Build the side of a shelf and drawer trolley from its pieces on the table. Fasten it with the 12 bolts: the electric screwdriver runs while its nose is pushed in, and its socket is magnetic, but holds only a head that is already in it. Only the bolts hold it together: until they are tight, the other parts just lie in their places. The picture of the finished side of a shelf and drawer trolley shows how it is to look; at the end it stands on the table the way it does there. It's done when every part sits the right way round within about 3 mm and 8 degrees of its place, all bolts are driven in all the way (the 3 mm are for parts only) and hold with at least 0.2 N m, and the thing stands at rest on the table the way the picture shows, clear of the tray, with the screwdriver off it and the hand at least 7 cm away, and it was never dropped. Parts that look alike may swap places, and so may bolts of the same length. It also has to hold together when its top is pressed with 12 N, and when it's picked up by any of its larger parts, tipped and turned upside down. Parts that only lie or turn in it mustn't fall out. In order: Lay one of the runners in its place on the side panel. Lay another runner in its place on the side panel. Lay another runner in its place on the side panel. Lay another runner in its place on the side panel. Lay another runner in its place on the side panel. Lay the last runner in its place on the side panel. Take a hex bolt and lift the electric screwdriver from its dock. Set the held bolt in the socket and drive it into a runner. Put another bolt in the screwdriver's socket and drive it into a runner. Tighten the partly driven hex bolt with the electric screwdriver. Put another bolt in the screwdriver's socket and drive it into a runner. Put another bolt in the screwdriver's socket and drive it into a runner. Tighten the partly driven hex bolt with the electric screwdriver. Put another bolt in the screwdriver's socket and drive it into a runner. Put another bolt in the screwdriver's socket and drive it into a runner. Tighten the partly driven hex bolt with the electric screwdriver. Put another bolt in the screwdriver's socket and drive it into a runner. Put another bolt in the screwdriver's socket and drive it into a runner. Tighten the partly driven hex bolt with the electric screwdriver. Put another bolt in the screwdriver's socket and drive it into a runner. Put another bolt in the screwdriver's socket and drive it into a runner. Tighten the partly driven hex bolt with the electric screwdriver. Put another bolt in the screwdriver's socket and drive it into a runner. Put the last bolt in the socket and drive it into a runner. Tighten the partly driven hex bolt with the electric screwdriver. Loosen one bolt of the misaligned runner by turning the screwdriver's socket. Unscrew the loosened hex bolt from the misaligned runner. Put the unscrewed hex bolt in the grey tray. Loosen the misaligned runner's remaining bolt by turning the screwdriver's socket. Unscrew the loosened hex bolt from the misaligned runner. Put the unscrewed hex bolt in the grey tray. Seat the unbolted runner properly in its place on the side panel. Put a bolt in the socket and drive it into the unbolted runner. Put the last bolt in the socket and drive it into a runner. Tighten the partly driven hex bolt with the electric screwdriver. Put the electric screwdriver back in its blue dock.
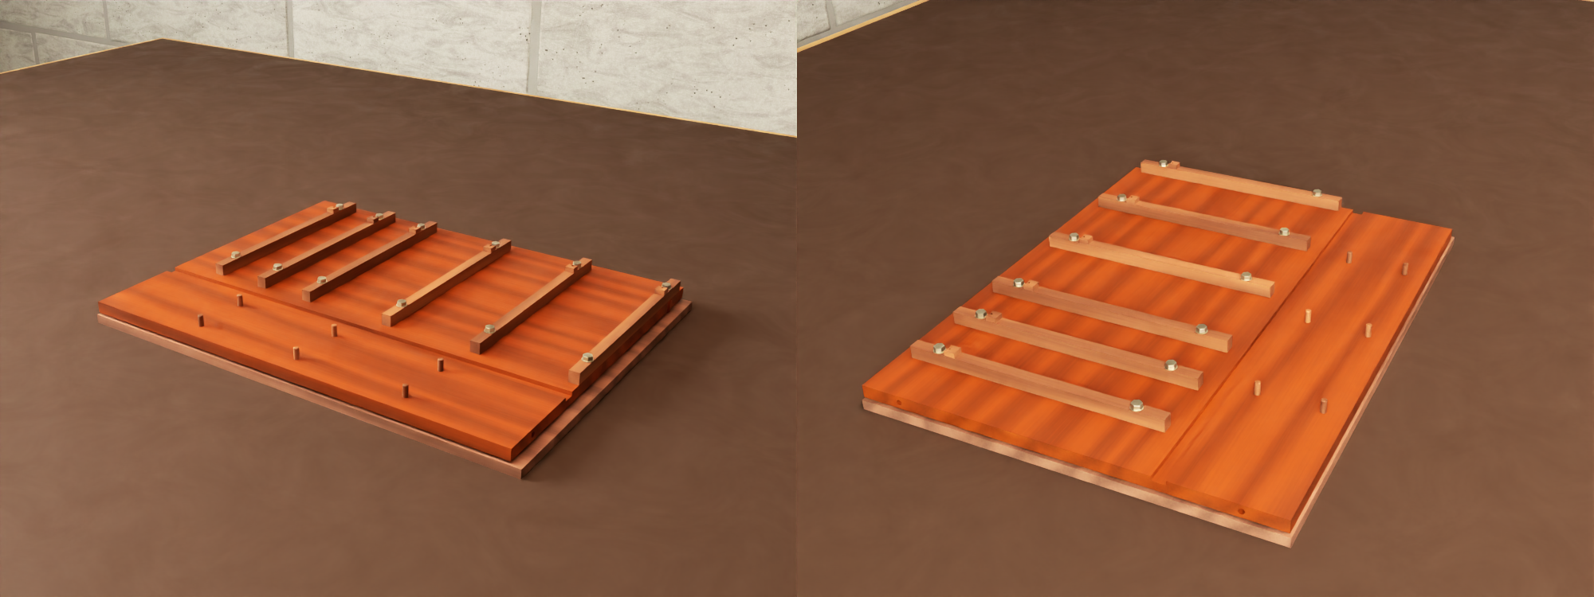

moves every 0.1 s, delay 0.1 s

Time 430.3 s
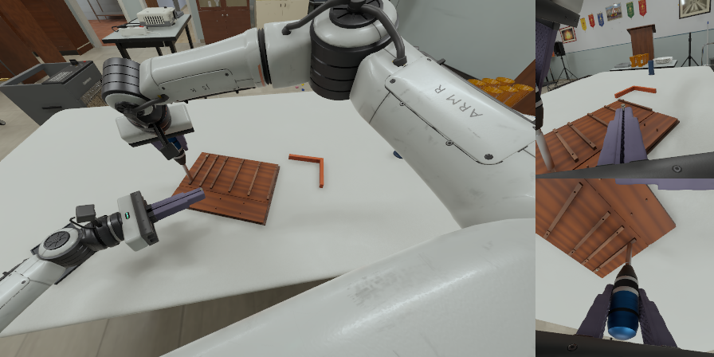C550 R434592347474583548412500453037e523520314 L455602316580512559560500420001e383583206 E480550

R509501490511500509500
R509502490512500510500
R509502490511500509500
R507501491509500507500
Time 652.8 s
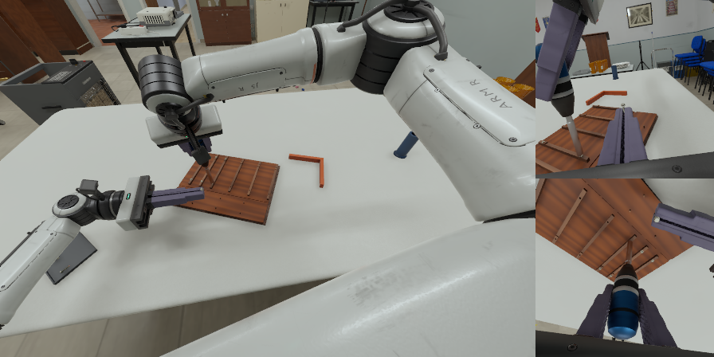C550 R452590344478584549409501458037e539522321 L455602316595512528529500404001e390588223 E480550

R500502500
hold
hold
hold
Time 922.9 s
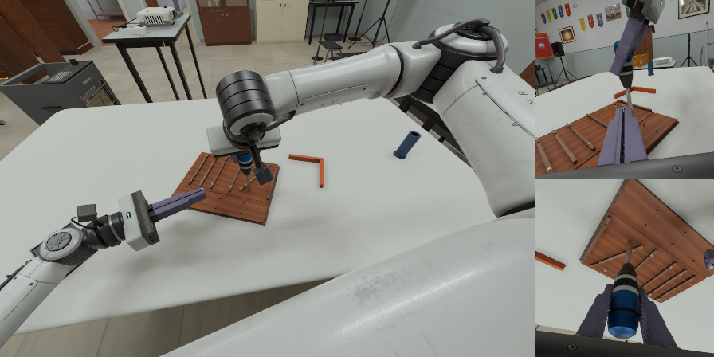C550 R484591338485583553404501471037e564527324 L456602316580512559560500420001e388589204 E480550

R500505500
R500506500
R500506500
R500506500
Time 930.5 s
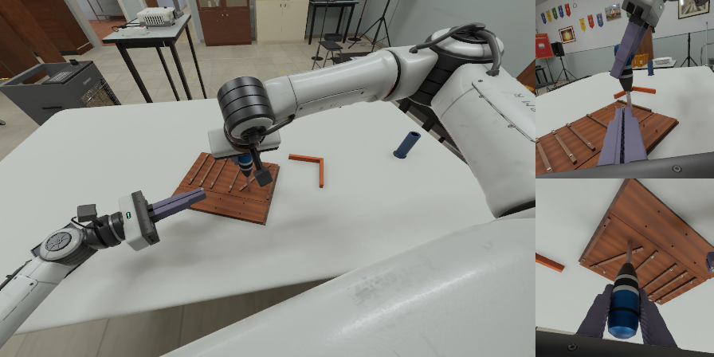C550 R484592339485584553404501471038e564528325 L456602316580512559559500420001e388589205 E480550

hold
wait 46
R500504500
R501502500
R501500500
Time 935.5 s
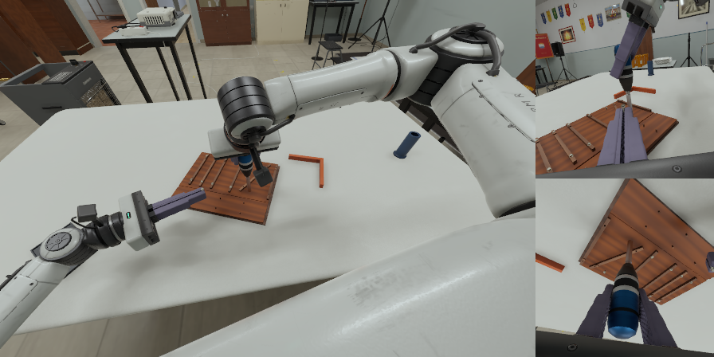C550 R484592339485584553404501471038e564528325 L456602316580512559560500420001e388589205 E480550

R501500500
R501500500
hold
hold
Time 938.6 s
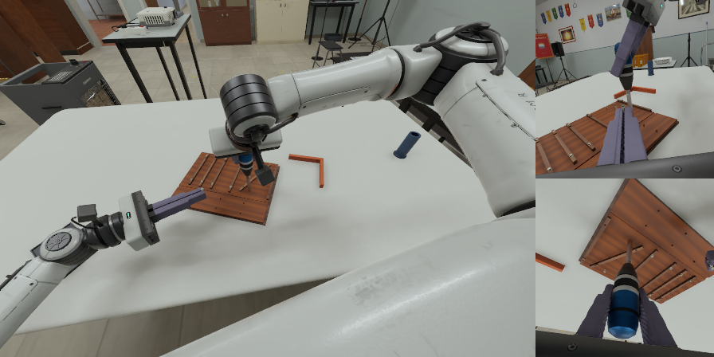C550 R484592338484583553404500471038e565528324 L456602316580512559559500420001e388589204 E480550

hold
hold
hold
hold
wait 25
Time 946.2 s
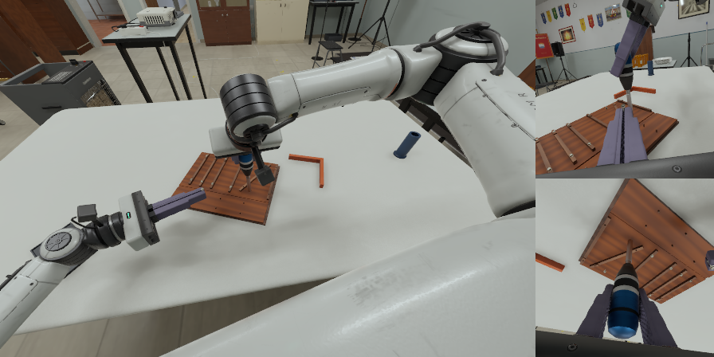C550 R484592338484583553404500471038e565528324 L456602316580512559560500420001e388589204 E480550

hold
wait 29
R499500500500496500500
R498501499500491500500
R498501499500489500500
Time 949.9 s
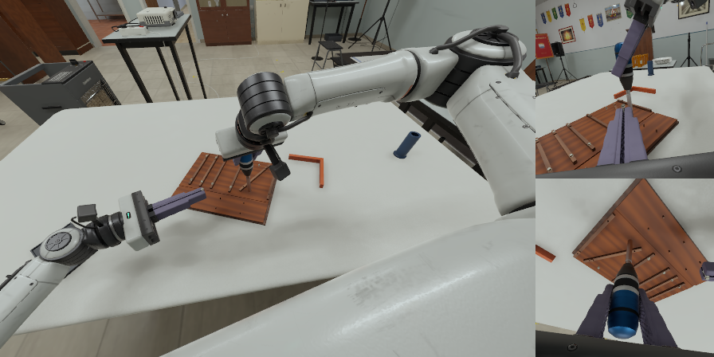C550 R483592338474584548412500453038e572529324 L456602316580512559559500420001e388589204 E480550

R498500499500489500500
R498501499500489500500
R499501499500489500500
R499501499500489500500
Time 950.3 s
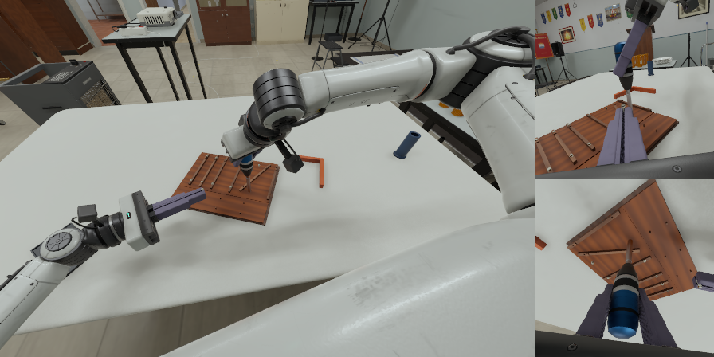C550 R483592338466584543422500438038e577529323 L456602316580512559559500420001e388589204 E480550

R499501499500489500500
R499501499500489500500
R499501499500489500500
R499500499500489500500
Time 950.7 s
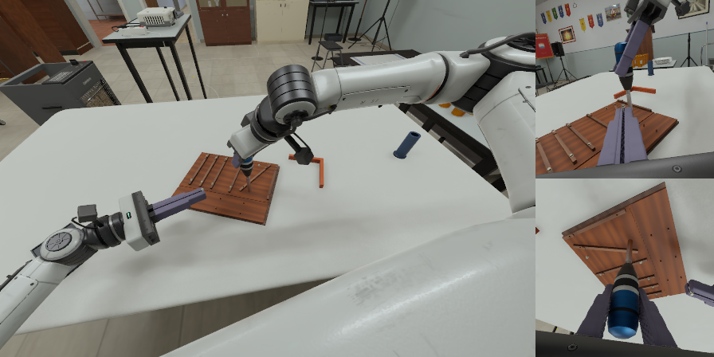C550 R482592338459583537433500425038e582530321 L456602316580512559559500420001e388589204 E480550

R499500499500489500500
R499501499500493500500
hold
hold
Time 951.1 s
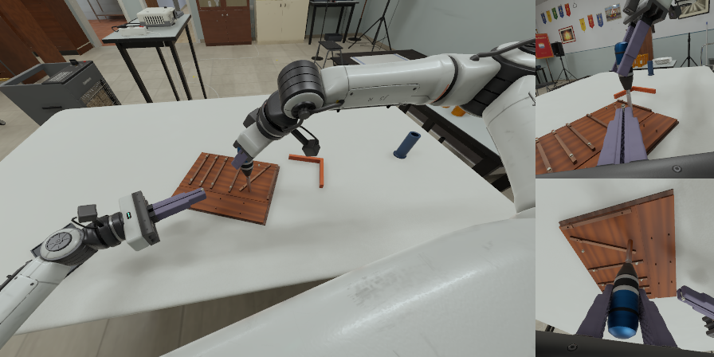C550 R482592338454583530445500416038e586531320 L456602316580512559559500420001e388589204 E480550

hold
hold
hold
hold
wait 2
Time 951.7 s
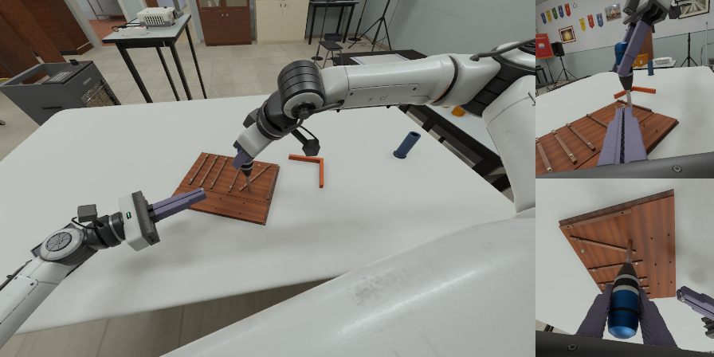C550 R482592338454583530445500416038e586531320 L456602316580512559560500420001e388589204 E480550

hold
hold
hold
hold
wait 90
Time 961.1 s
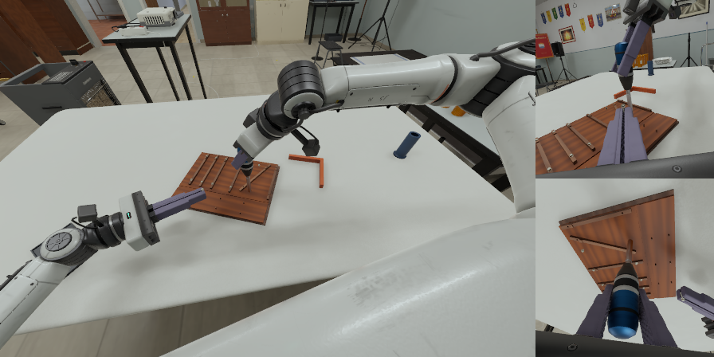C550 R482592338454583530445500416038e586531320 L456602316580512559559500420001e388589204 E480550

hold
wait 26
R499502503497500499500
R497504507493500497500
R496506511490500495500
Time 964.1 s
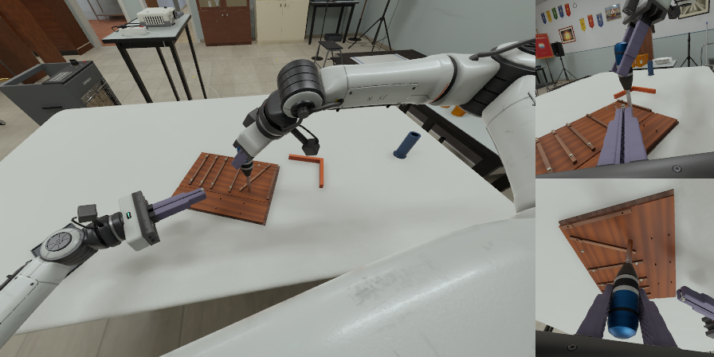C550 R482592338454584529445499416038e585531320 L456602316580512559560500420001e388589205 E480550

R495506513487500494500
R495507514486501494500
R495508513487501494500
R495507511488500495500
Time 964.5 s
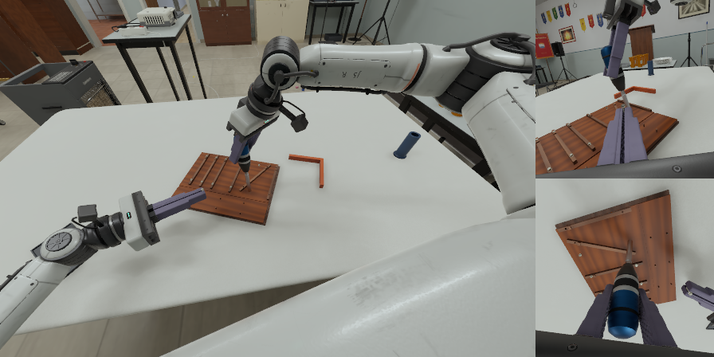C550 R479593343462592512445488417038e577531323 L456602316580512559560500420001e388589204 E480550

R496506510489500495500
R497500506493501497500
R499493501497501499500
R501488500500503499500
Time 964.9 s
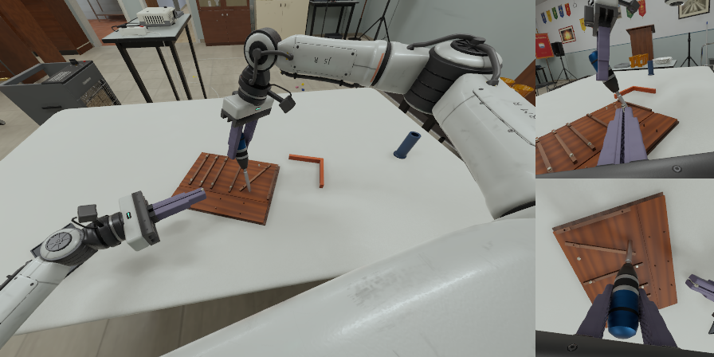C550 R477595347469595498444479420038e567532324 L456602316580512559560500420001e388589204 E480550

R502490503501508499500
R503495506503513498500
R505497508504515498500
R505497508504516498500
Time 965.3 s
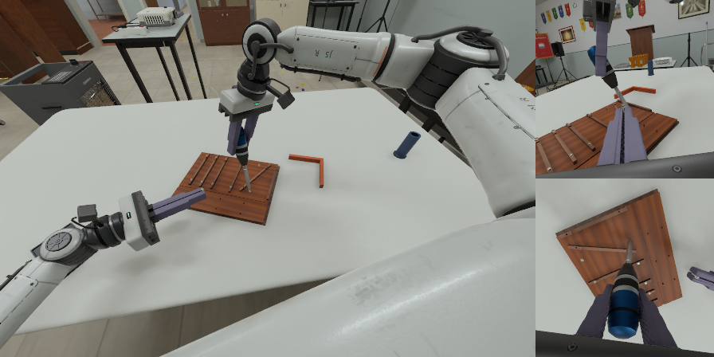C550 R478592349470595503434482427038e567529324 L456602316580512559559500420001e388589204 E480550

R506496507503517498500e500489498
R506496507503518498500
R506496507504517498500
R506496508504517497500
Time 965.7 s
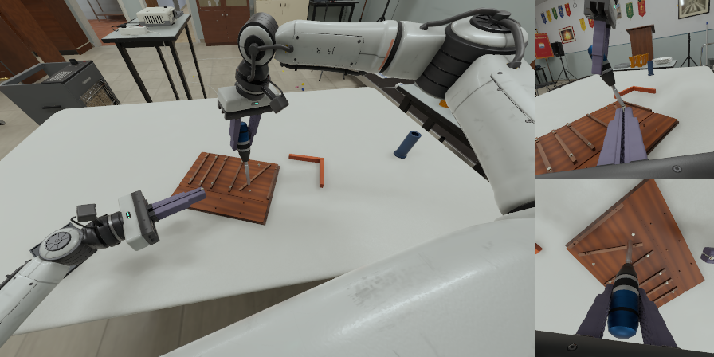C550 R480590352475596516417487446038e568525324 L456601316580512559560500420001e388589204 E480550

R506496508504517497500
R506496507504517498500
R506496506504517498500
R506497506503517498500
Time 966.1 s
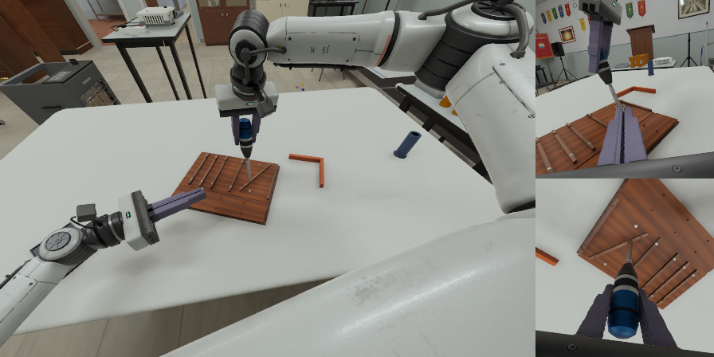C550 R483589355485595527405493469038e565522323 L456601316580512559560500420001e388589204 E480550

R506497507503517497500
R506496506504517497500
R506495506504517498500
R507496506504517498500
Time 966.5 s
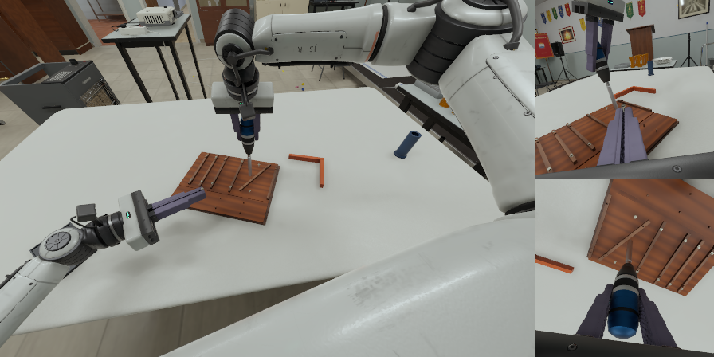C550 R485588358497594535400498495038e560519323 L456601316580512559560500420001e388589204 E480550

R507497505504517498500
R506496505504517498500
R506496505504517498500
R507496505504518497500
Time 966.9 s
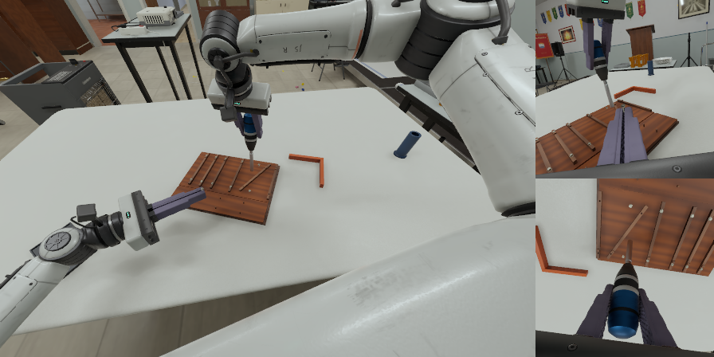C550 R488587360509591540402501521038e554518322 L456601316580512559560500420001e388589204 E480550

R507496505504517497500
R506496505504517498500
R506496505504517498500e483497497
R506496505504517498500
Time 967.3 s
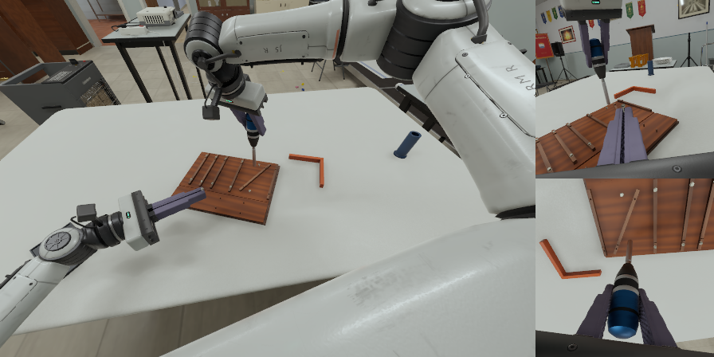C550 R490586363524588541412502547038e547517321 L456601316580512559560500420001e388589204 E480550

R507495505504517498500
R506498504503515498500
R504501504503513498500
R503506503503510499500
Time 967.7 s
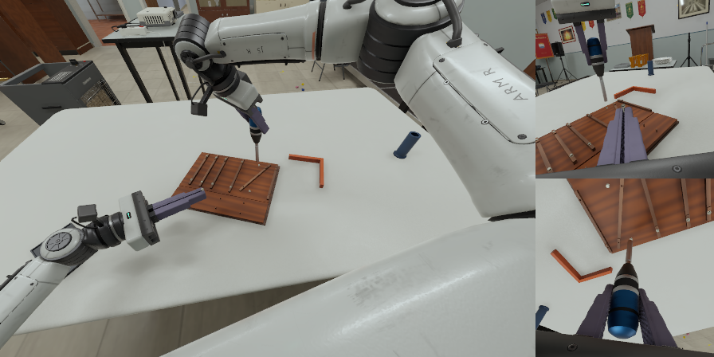C550 R493585365537585538427501568038e539518320 L456602316580512559560500420001e388589204 E480550

R502512501502505499500
R501512500
R500505500500500500500
hold
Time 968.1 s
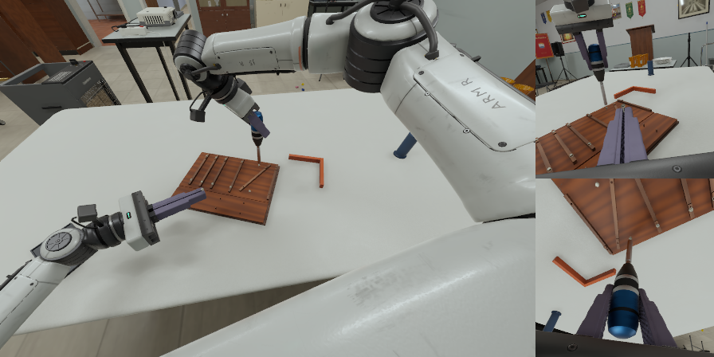C550 R493589366542583536434500575038e536521319 L456602316580512559560500420001e388589204 E480550

hold
hold
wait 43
R500500499
R499502499
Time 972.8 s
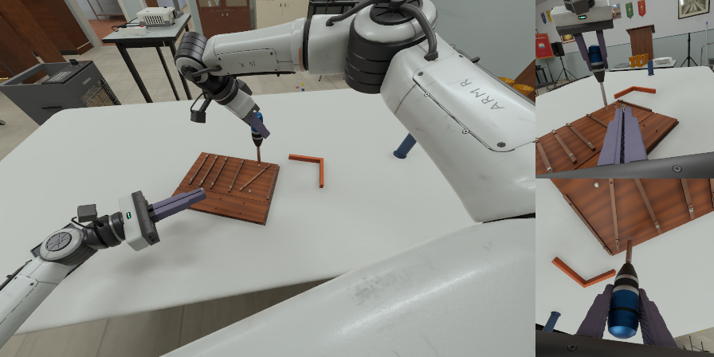C550 R494590366541584536434500575038e536521320 L456602316580512559560500420001e388589204 E480550

R499503499
hold
R499500499
R499500499
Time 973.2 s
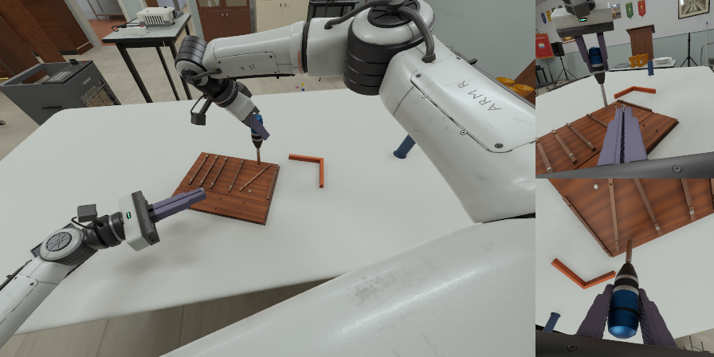C550 R493591366541584536434500575038e536521320 L456602316580512559559500420001e388589204 E480550

R500501500
hold
hold
hold
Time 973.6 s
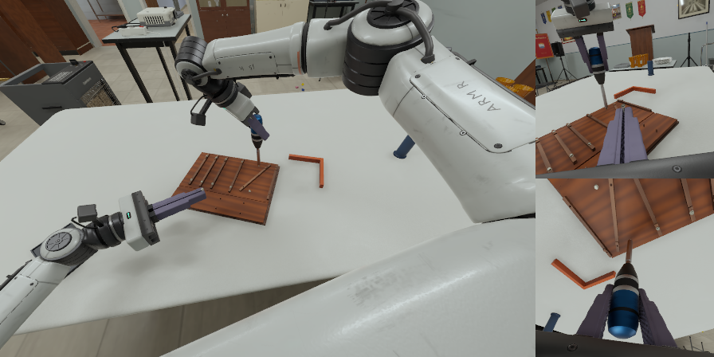C550 R493591366541584536434501575038e536522320 L456602316580512559560500420001e388589204 E480550

hold
hold
hold
hold
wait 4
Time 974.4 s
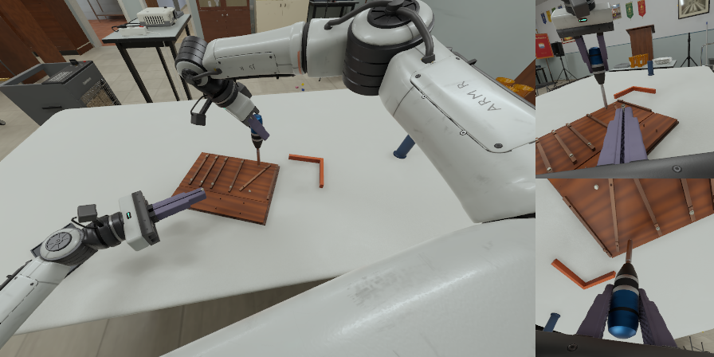C550 R493591366541584536434501575038e536522320 L456602316580512559560500420001e388589204 E480550

hold
hold
hold
hold
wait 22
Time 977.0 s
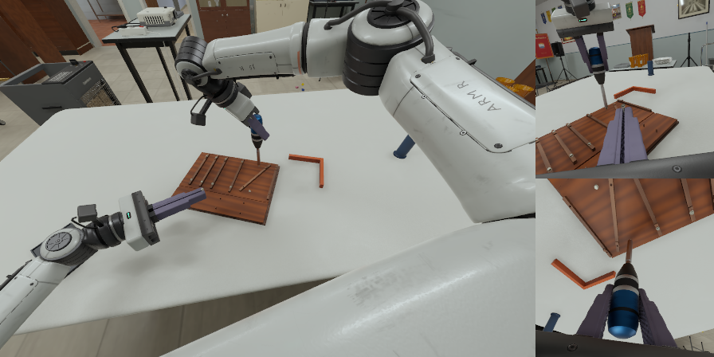C550 R493591366541584536434501575038e536522320 L456602316580512559560500420001e388589204 E480550

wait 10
R500500500500499500500
R499501501500493500500
R499502502500487500500
R499502502500485501500
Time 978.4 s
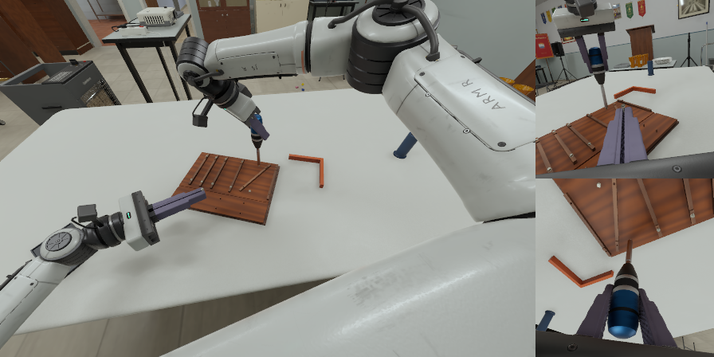C550 R493591366539583539428501569038e537521320 L456602316580512559559500420001e388589205 E480550

R499502502500485500500
R498501502500486500500
R498501503500486500500
R498501503500485500500
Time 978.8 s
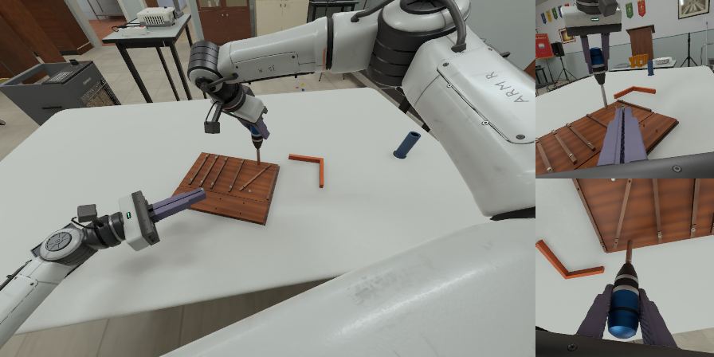C550 R493591367528584547414500551038e544519321 L456602316580512559559500420001e388589205 E480550

R498501502500485500500
R498501502500485500500
R498501501500485500500
R498499501500485500500
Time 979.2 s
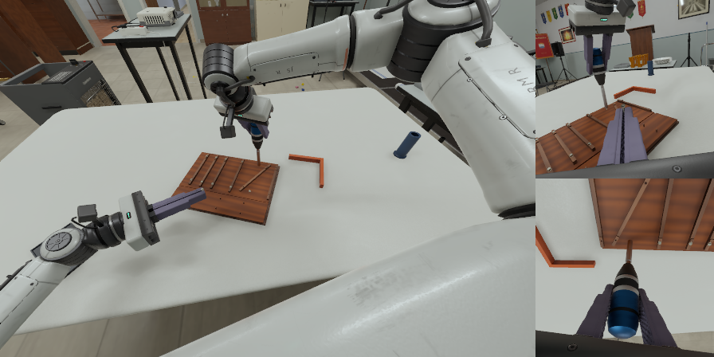C550 R492592367517584552405501530038e551518322 L456602316580512559559500420001e388589204 E480550

R498499501500485500500
R498499501500486500500
R497499500500486500500
R497500500501485500500
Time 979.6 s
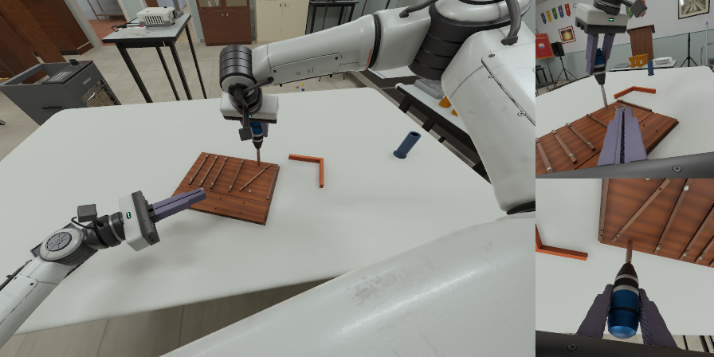C550 R491592368504584554400500507038e559518322 L456602316580512559559500420001e388589204 E480550

R497500500500485500500
R498500500500485500500
R498500500500485500500
R498500500500485500500
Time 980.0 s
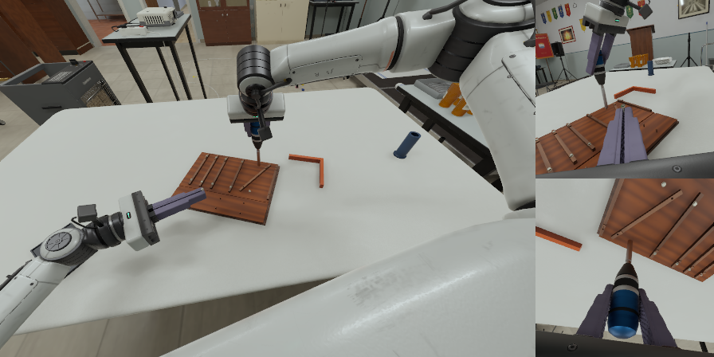C550 R491592368491584554401500484038e566518322 L456602316580512559559500420001e388589204 E480550

R497500500500485500500
R498500499501485500500
R498500499501486500500e514500496
R498500499500486500500
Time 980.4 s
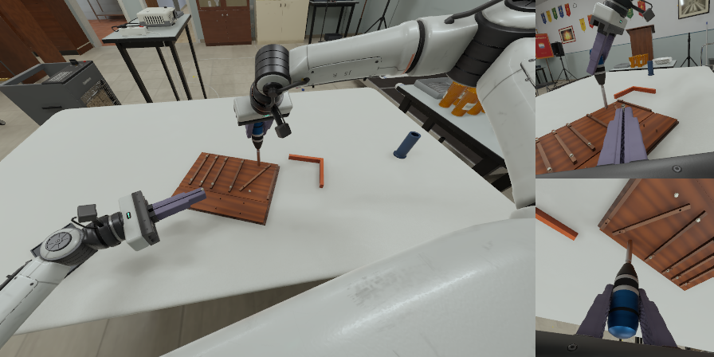C550 R490591368479584551408500461038e574519322 L456602316580512559559500420001e388589204 E480550

R497500499500485500500
R498500499500485500500
R498500499500485501500
R498500499500485501500
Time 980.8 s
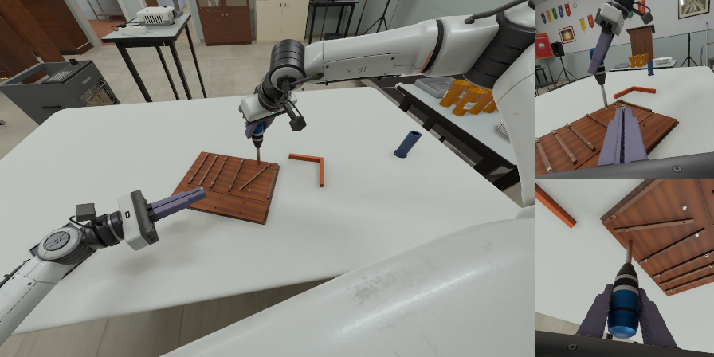C550 R489591368468584545419500441038e579520320 L456601316580512559560500420001e388589204 E480550

R498500499500485500500
R498500498500485500500
R498500498501487500500
R499500499501493501500
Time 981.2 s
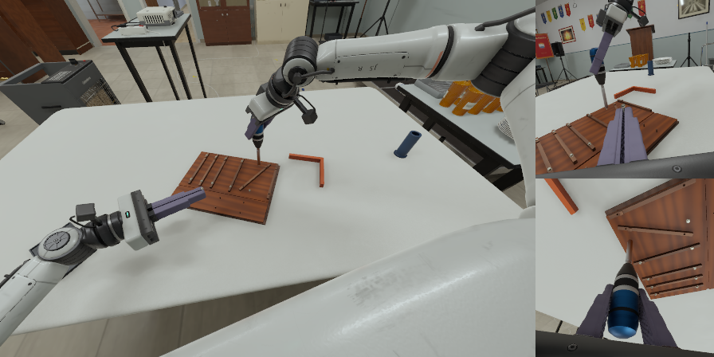C550 R488591367459584536435500424038e584522319 L456601316580512559560500420001e388589204 E480550

R500500500500498501500
hold
R499500500500500500500
hold
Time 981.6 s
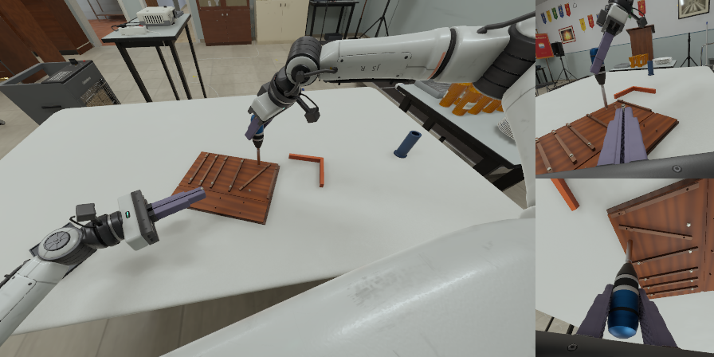C550 R488591367457583534438500422038e585523319 L456601316580512559560500420001e388589204 E480550

hold
hold
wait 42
R498501498503500499500
R495502494506500496500
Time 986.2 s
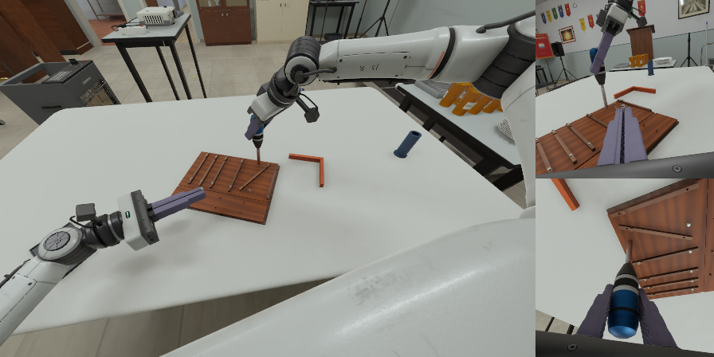C550 R488591367458584535438501422038e585523319 L456601316580512559559500420001e388589204 E480550

R492503491509500493500
R491504489511500491500e479487504
R491505488512499491500
R491505488512499491500
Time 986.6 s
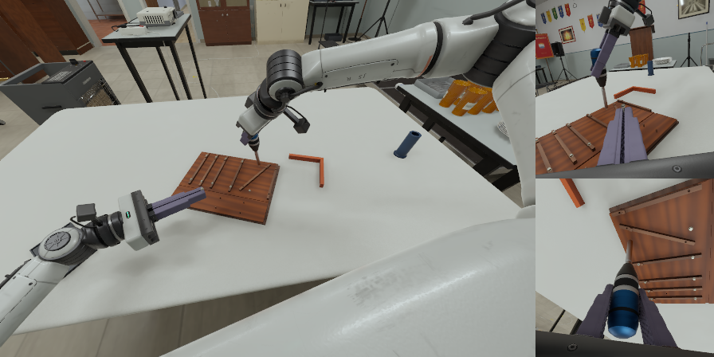C550 R485592363467581548439520424038e579519320 L456601316580511559559500420001e388589205 E480550

R492505490510500492500
R494503493509500493500
R496498496506500496500
R499491500
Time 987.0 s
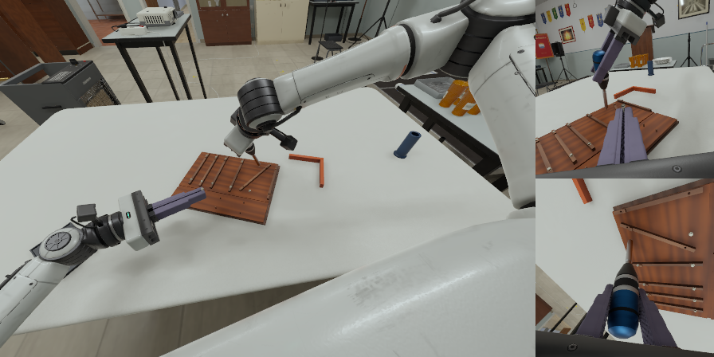C550 R481592358475576560442538428038e568516322 L456601316580512559559500420001e388589205 E480550

R500488501
hold
R500498500
hold
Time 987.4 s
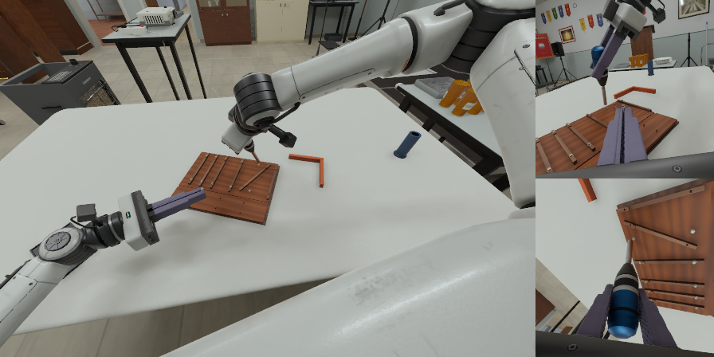C550 R481590358476576561442539428038e567515321 L456601316580512559560500420001e388589204 E480550

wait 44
R499497498500499500500
R495494492498498500500
R490488485496497501500
R484482479495496503500
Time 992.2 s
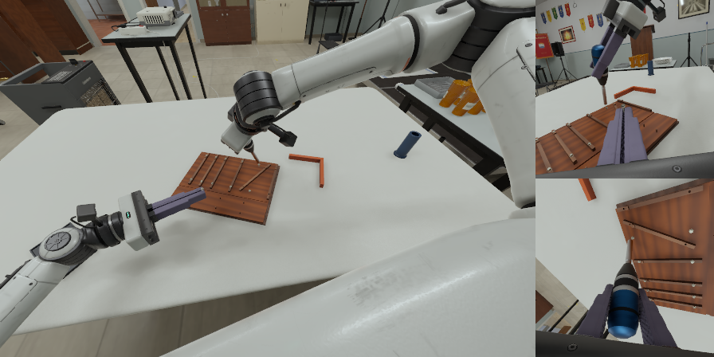C550 R480589357475577559443538427038e567514321 L456601316580512559559500420001e388589204 E480550

R479478473493494504500
R475474469491493505500
R473472467491493505500
R474471467491493505500
